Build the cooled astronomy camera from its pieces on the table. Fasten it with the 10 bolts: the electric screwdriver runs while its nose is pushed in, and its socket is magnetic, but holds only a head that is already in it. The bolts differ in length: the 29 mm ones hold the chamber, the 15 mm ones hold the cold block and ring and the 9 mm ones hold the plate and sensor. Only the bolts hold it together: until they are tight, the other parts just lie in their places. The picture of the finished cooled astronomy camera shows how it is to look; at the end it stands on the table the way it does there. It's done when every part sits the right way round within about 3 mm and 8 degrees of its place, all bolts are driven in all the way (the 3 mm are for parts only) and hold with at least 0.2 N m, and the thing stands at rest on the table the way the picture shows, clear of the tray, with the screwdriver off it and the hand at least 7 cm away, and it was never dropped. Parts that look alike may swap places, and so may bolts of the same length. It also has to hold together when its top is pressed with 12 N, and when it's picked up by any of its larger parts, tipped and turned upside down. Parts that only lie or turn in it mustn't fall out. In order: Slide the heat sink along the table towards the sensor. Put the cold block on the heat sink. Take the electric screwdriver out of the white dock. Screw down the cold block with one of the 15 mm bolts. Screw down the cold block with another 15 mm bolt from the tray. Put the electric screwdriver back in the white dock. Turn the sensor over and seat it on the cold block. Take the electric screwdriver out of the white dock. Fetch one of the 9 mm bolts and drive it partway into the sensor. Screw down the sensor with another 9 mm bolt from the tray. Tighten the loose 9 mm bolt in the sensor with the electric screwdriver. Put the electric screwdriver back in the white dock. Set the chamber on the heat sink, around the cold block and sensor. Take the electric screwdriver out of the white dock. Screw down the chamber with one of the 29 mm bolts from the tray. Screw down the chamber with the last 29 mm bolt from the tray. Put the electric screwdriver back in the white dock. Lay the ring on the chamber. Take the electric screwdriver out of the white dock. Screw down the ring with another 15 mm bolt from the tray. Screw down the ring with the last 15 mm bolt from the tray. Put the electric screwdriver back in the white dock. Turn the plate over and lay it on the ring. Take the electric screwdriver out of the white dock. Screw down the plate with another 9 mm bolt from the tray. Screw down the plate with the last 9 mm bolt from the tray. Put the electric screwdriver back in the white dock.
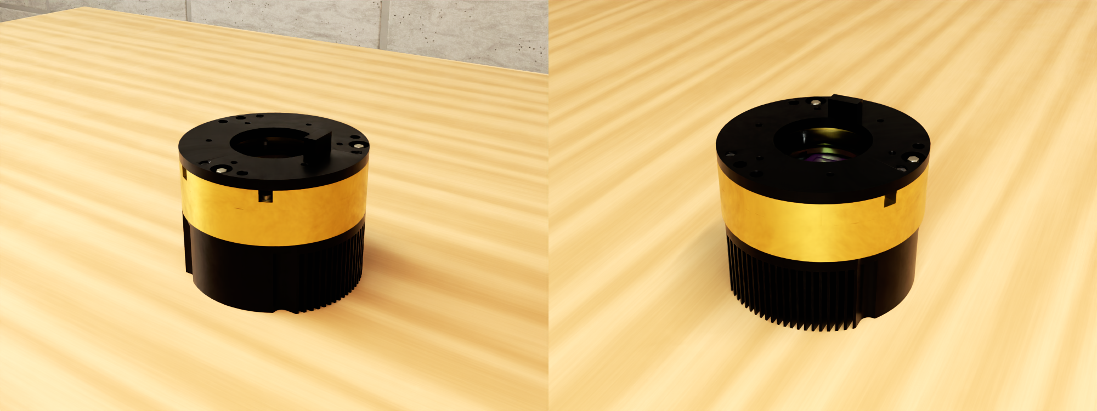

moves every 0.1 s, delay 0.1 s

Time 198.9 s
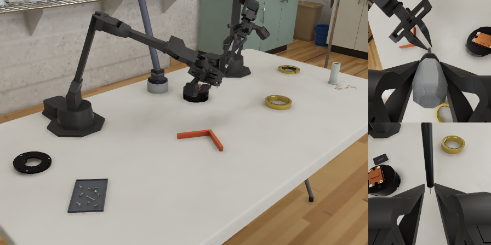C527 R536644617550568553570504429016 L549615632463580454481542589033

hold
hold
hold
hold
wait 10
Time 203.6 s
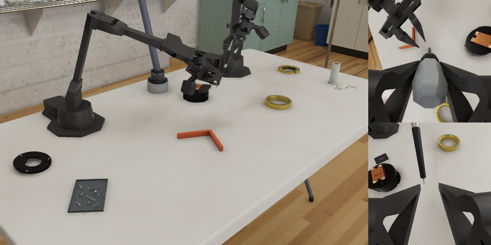C527 R534640610550570551568505426030 L547615633463581455483542589033

R500494436498512505500 L460476529500517491500
R499495432498513505500 L454478535501521488500
R497498428497514506500 L452478540501523487500
R495503425497515507500 L454478544501524485500
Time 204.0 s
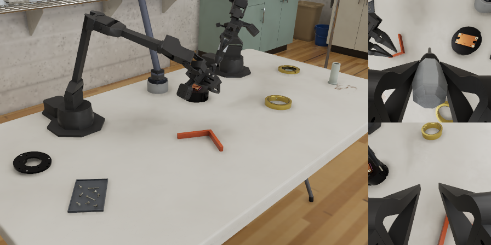C527 R533641591551574543557508418030 L536617641465588468504536593033

R492507424498515507500 L457478546502525484500
R489508424498516507500 L461478549502526483500
R486508425498516507500 L464477552502526482500
R483506426498516507500 L470480552502525483500
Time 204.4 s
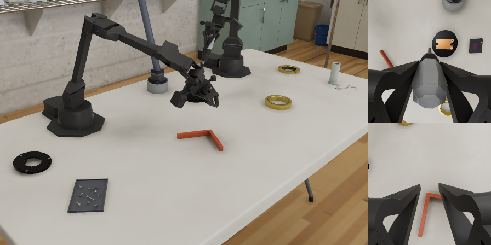C527 R530645568550580533542511410030 L523618654476596485535523591033

R480503426498516508500 L475483550501522484500
R476502427498517508500 L482486541500518487500
R472502428498517508500 L488491530498513491500
R468503430498517508500 L494495520
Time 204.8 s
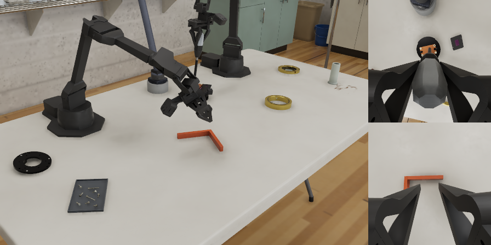C527 R523649546546586523524513404030 L514618667492600495558509581033

R464502430499517508500 L497495512496504499500
R462502433499517508500 L499492507
R461501436499516507500
R459501440499516507500
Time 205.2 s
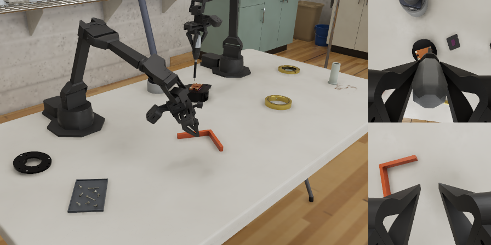C527 R512652525541590515505514401030 L513622670496600497562505578033

R457501441499517507500
R454501441499518508500
R452500442499518508500
R449500444499518509500
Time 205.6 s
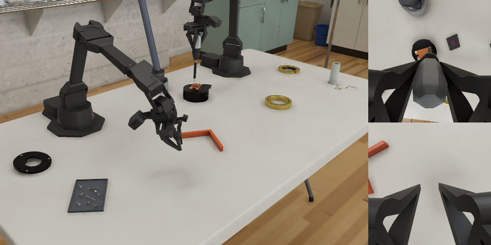C527 R498654508534594508486514402030 L513622671496600497562505578033

R446501445499518508500
R443502447500519508500
R440502450500519508500
R437502453500519509500
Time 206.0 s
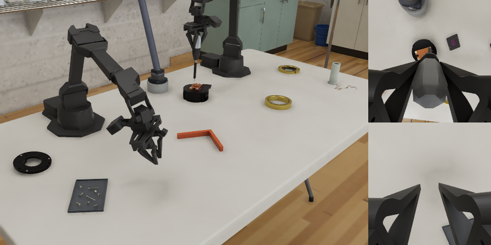C527 R481656492526597503466512407030 L513622671496600497562505578033

R436501455500519509500
R434500459500519509500
R432498463500519509500
R432498468500519508500
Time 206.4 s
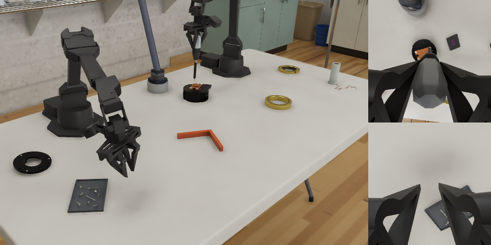C527 R462659479516599500446509416030 L513622671496600496562505578033

R434497471500518508500
R439500474500517507500
R444503477499516507500
R452508482499514506500
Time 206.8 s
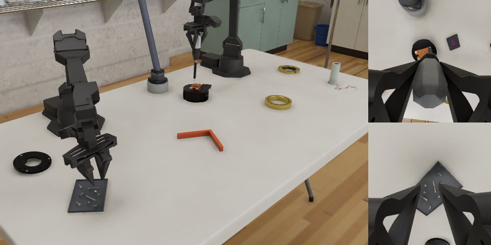C527 R442660471507600500431504428030 L513622671496600496562505578033

R463514489500510505500
R476516494500506503500
R486516498
R493511499
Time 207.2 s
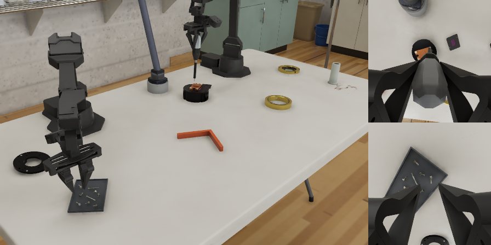C527 R431665468501600500424501435030 L513622671496600496562505578033

hold
R498501499499501500500
hold
hold
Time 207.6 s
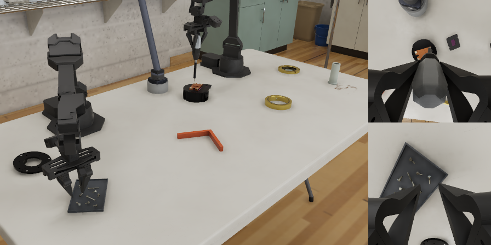C527 R430668468501600500423501436030 L513622671496600496562505578033

R498497498
hold
hold
hold
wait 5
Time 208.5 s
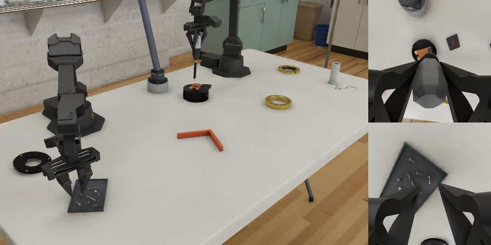C527 R430668468501600501423501436030 L513622671496600496562505578033

hold
hold
hold
hold
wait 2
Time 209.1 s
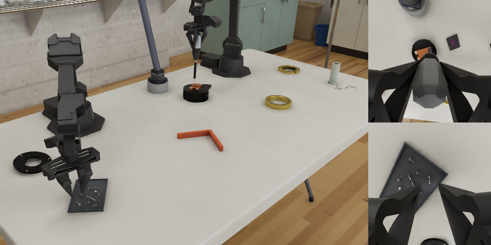C527 R430668468501600501423501436030 L513622671496600496562505578033

R499496498
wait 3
L502483502
L503484501
L504486501
hold
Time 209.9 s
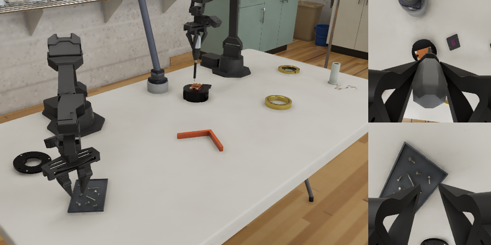C527 R430668468501600501423501436030 L513623671496600496563505578033

L504486501
hold
hold
hold
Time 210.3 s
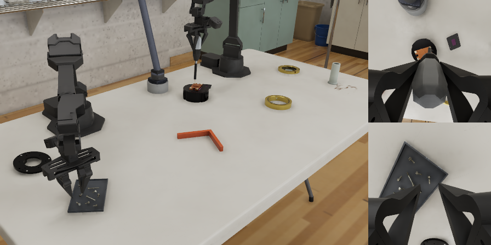C527 R430668468501600501423501436030 L513624670496600496562505578033

hold
hold
hold
hold
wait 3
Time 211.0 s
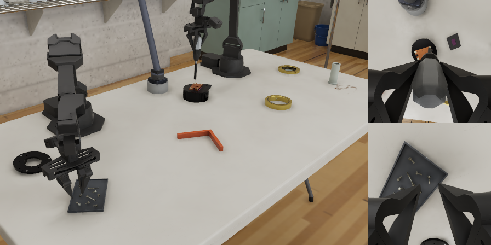C527 R430668468501600501423501436030 L513624670496600496562505578033

hold
hold
hold
hold
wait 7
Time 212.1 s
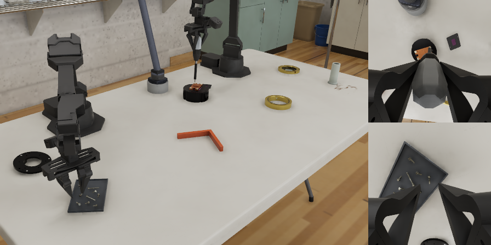C527 R430668468501600501423501436030 L514624670496600496562505578033

hold
L503483502
hold
L503484503
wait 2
L502483502
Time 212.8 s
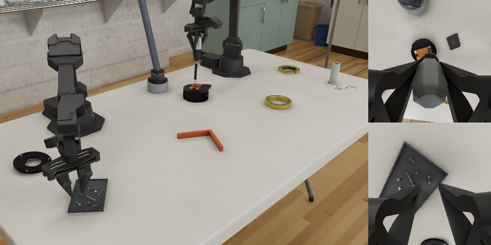C527 R429668468501600501423501436030 L514624671496600496562505578033

hold
hold
hold
hold
hold
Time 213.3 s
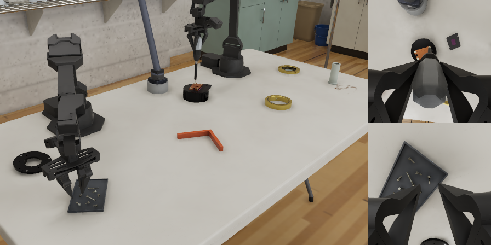C527 R429668468501600501423501436030 L514624671496600496562505578033

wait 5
L501483502
L500484502
hold
hold
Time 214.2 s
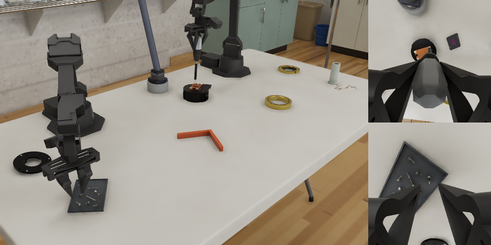C527 R429668468501600501423501436030 L514624671496600496562505578033

L500484503
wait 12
L500485502
L500486502
hold
L500487502
